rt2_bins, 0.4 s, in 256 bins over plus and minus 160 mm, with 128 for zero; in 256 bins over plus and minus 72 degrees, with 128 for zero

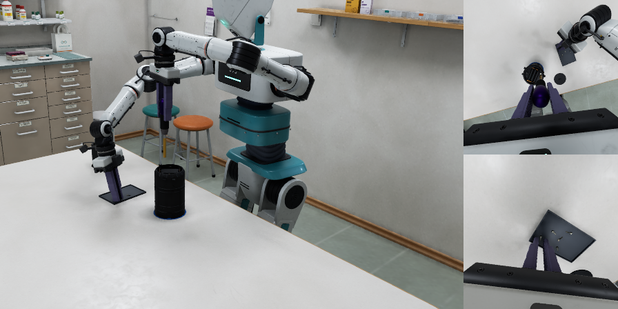R 562 -116 18, -13 16 -98, -80 -60 0, 13. L 439 22 346, 1 0 -100, 0 -100 0, 35. Base. Camera 1179 1447 805, -55 -76 -35, -82 57 4

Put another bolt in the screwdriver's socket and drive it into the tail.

0 128 128 126 128 128 128 255 128 128 128 128 128 128 254 128 128 128
